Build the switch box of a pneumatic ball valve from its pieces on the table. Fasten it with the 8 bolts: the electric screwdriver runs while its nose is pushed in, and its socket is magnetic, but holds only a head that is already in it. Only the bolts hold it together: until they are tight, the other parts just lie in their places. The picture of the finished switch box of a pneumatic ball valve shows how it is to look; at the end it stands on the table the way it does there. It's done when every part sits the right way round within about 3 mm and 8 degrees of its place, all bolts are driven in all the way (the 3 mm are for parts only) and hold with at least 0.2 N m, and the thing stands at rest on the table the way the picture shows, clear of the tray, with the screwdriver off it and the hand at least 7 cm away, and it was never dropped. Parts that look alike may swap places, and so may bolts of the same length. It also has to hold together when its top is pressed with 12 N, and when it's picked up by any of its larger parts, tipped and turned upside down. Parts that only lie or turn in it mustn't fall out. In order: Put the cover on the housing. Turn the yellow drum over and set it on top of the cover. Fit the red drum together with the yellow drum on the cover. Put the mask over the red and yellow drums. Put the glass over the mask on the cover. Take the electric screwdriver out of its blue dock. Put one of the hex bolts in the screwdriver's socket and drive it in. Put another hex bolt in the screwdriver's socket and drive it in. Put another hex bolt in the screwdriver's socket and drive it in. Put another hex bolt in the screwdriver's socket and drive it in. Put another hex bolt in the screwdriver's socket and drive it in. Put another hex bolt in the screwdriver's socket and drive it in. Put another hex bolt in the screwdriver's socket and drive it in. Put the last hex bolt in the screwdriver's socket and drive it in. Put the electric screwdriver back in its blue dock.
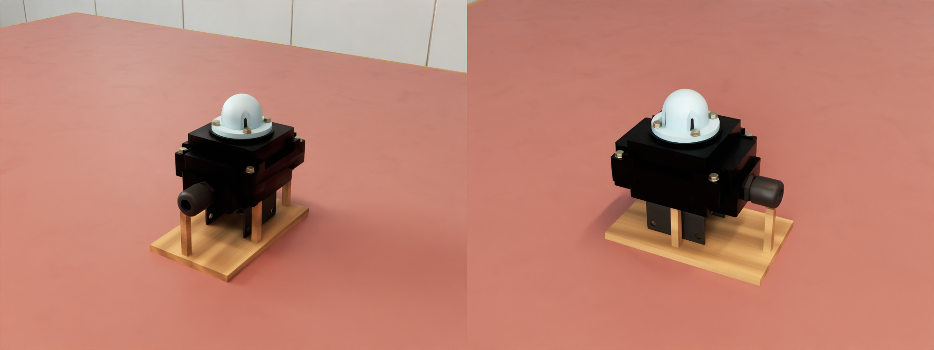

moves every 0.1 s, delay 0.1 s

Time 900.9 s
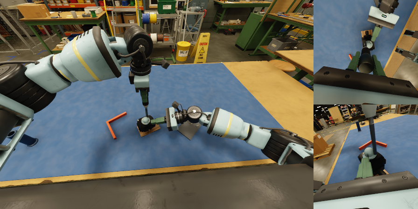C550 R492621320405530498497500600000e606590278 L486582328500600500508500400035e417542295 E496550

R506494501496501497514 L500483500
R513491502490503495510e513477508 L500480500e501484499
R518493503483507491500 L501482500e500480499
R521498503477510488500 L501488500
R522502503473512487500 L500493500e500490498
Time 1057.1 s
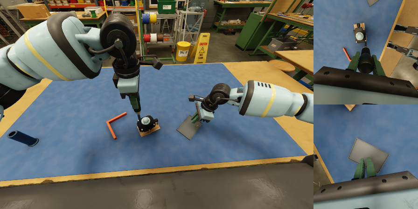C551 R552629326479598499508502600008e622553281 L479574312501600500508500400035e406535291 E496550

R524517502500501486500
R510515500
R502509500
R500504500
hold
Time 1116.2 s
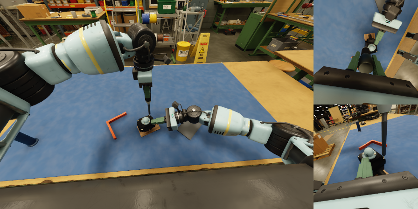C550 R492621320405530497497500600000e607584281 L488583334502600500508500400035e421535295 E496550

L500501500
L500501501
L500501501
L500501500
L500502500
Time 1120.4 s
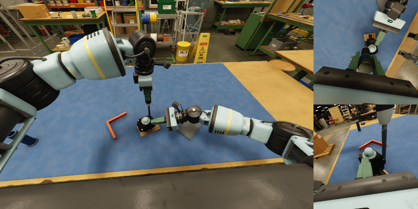C550 R492621320405530498497500600000e607584282 L488587334502600500508500400035e421540296 E496550

L500505501
hold
hold
hold
L500505501
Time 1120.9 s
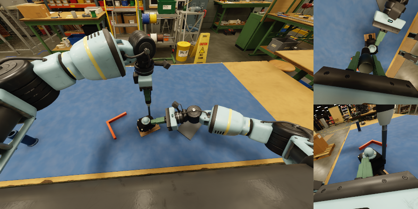C550 R492621320405530497497500600000e607584282 L488587334502600500508500400035e421540296 E496550

hold
L500506501
hold
hold
hold
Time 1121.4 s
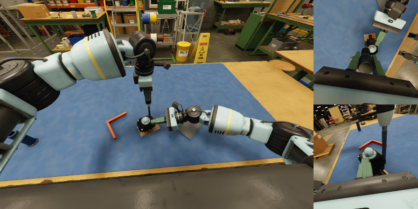C550 R492621320405530497497500600000e607584282 L488587334501600500508500400035e421540296 E496550

hold
hold
L499505501
L499506501
hold
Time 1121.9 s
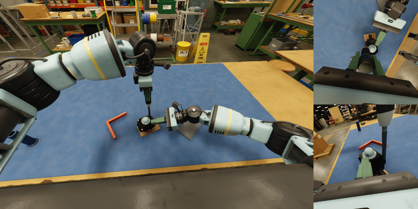C550 R492621320405530497497500600000e607584282 L488587334502600500508500400035e421540296 E496550

L500505501
hold
hold
L500506501
hold
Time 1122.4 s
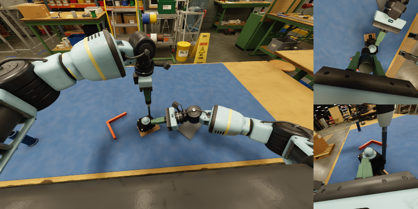C550 R492621320405530497497500600000e607584282 L488588334502600500508500400035e421541296 E496550

hold
hold
hold
hold
L499506501
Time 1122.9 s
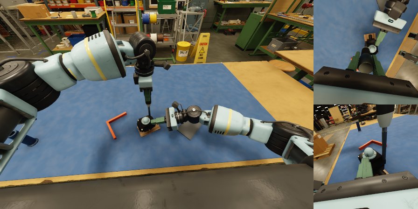C550 R492621320405530497497500600000e607584282 L488588334501600500508500400035e421541296 E496550

hold
hold
hold
hold
L500506501
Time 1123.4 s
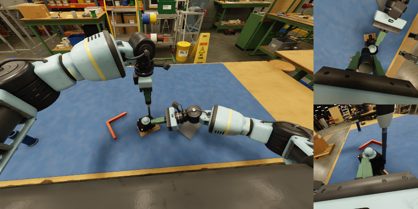C550 R492621320405530497497500600000e607584282 L488588334502600500508500400035e421541296 E496550

hold
hold
hold
hold
hold
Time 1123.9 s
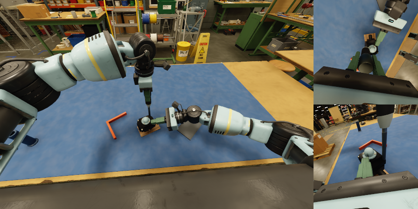C550 R492621320405530497497500600000e607584282 L488588334502600500508500400035e421541296 E496550

L500506501
hold
hold
hold
hold
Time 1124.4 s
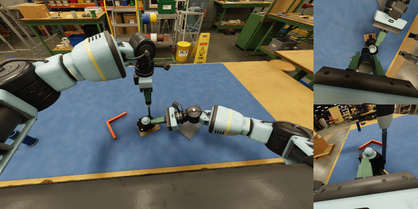C550 R492621320405530497497500600000e607584282 L488588334501600500508500400035e421541296 E496550

hold
Le500518500
hold
L499506501
hold
hold
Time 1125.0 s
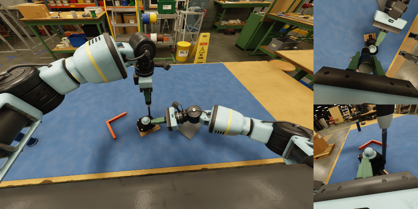C550 R492621320405530497497500600000e607583282 L488588334502600500508500400035e421545296 E496550

hold
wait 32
L500503501
L500499501
L500492501
L500486501
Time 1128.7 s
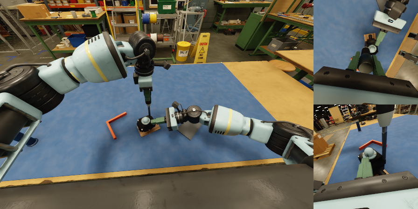C550 R492621320405530497497500600000e607583282 L488587334502600500508500400035e421544296 E496550

R502502500 L500477501
R504496500 L500474500
R511486500500499498500 L499471499
R518476500501498496500 L495469498e497474497
R527472499501497494500 L480471496e482472493
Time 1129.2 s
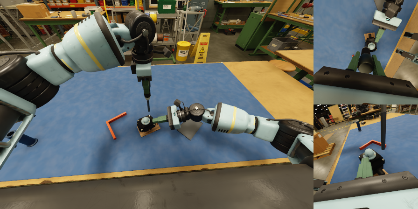C551 R495617319405532497496500600000e609580282 L488574333502600500508500400035e422538295 E496550

R533469498501496492500 L464473494e467473488
R536470499501495491500 L453480491
R536468500501494491500 L451483490e458489483
R538469500501494490500 L449489490e457486479
R538469500501494490500e516469491 L449491490
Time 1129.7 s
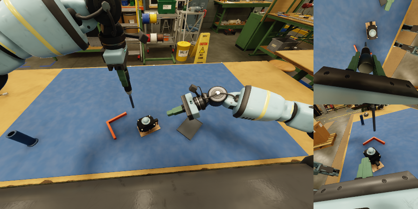C550 R514600319412546490488498599000e621562279 L467563329502600500508500400035e405527289 E496550

R539469499501493490500 L448492489
R538469500501493490500 L449491490
R535481498500494490500 L449498490
R530487499501494492500 L450494490
R519498500500496495500 L450495490
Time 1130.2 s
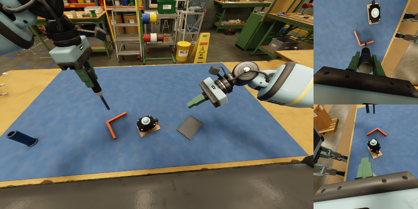C551 R534586319423562482477499597000e629548274 L438559324502600500508500400035e384525275 E496550

R507506500 L450497490
R500507500 L449499490
R499503500 L449499490e477504470
L448498489
L449498489
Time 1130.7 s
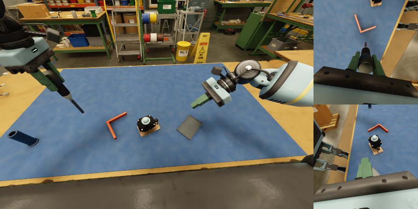C551 R537588320426564481475500597000e630549274 L411559319502600500508500400035e369530260 E496550

L448502489
L449499490
L449500490
L449501490
L449502490
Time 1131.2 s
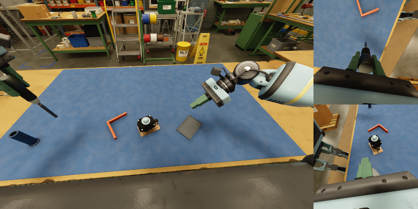C551 R537589320426564480475500597000e629549274 L382560313502600500508500400035e360533246 E496550

L450503490
L451504491
L450504491
L450505490
L450507490
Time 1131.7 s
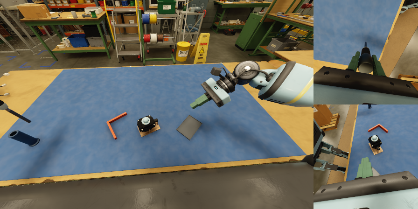C551 R537589320426564480475500597000e629549274 L354562307502600500508500400035e357536236 E496550

L450510490
L452513491
L459517492
L469520494
L483518497
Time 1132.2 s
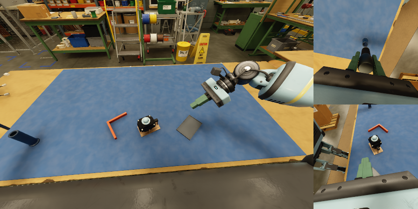C551 R537589320426564480475500597000e629549274 L330570302502600500508500400035e356538234 E496550

L494513499
L500506500
hold
hold
hold
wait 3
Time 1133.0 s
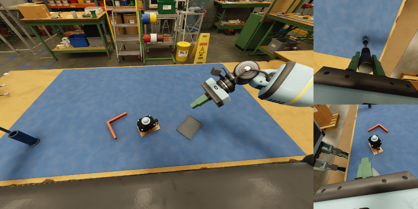C551 R537589320426564480475500597000e629549274 L327575301502600500508500400035e356539233 E496550

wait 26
L500498500
L500496500
L500493501
L500490500
L500492500
L500504500
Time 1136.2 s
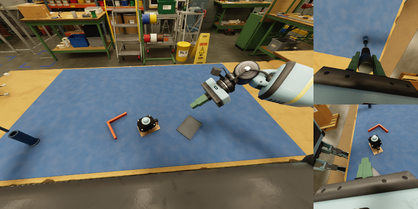C551 R537589320426564480475500597000e629549274 L327572302502600500508500400035e356538234 E496550

L500516500
L499522500
L500523500
L500526500
L500528500
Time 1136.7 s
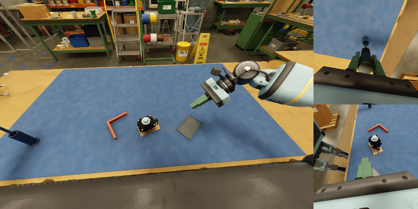C551 R537589320426564480475500597000e629549274 L327580302502600500508500400035e356541233 E496550

L500528500
L500527500
L500527500
L500526500
L500524499
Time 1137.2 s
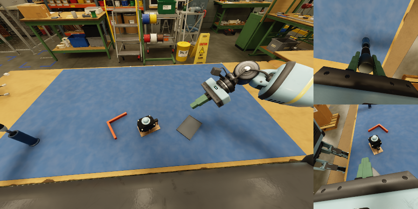C551 R537589320426564480475500597000e629549274 L326596302502600500508500400035e356544231 E496550

L500518499
L500512499
L501506500
L501502501
hold
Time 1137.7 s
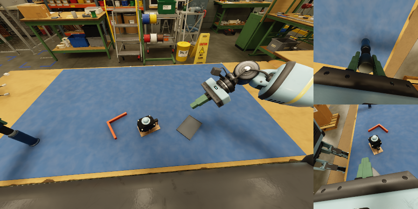C551 R537589320426564480475500597000e629549274 L326605302502600500508500400035e356546231 E496550

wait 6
L500500500
L500501500
L499502500
L499503500
hold
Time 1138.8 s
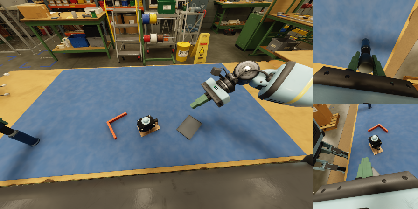C551 R537589320426564480475500597000e629549274 L326606302502600500508499400035e355546231 E496550

hold
L499503501
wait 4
L499503500501500501500
hold
hold
L499503501
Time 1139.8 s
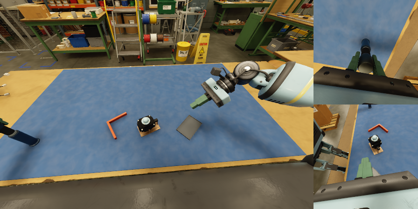C550 R537589320426564480475500597000e629549274 L326606302502600500508500400035e355546231 E496550

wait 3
L499504501500500501525
hold
hold
R500500500
hold
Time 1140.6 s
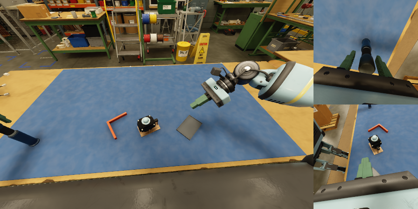C551 R537589320426564480475500597000e629549274 L326607302501600500508500400060e356547231 E496550

L500496499
L500492499
L500484500
L501475500
L501466500
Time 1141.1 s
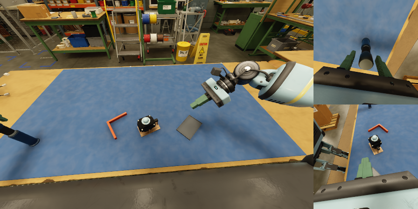C551 R537589320426564480475500597000e629549274 L326602302501600500508500400060e355546230 E496550

L500461500
L500462500
L500466501
L500475501
L499485500
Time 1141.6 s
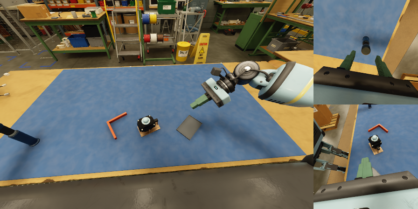C551 R537589320426564480475500597000e629549274 L326582302501600501508500400060e356542232 E496550

L499493500
L500497500
hold
hold
hold
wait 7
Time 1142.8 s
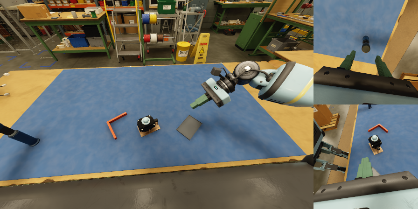C551 R537589320426564480475500597000e629549274 L326579302501600500508500400060e356541233 E496550

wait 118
R500500500500500500540
R500500500500500500540
R500500500500500500540
R500500500500500500540
R500500500500500500531
hold
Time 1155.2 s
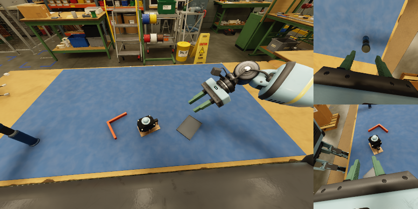C551 R537589320426564480475500597044e629549274 L326579302501600500508500400060e356541233 E496550

hold
hold
hold
hold
hold
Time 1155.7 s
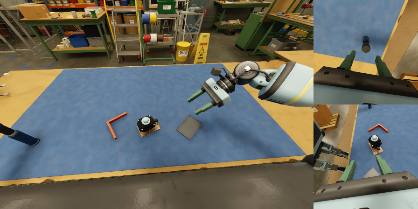C551 R537589320426564480475500597060e629549274 L326579302501600500508500400060e356541233 E496550

hold
hold
hold
hold
hold
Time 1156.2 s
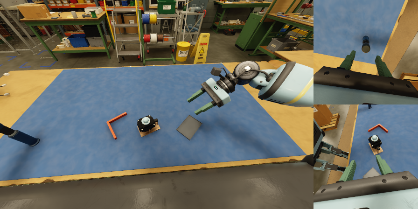C551 R537589320426564480475500597060e629549274 L326579302501600500508500400060e356541233 E496550

done
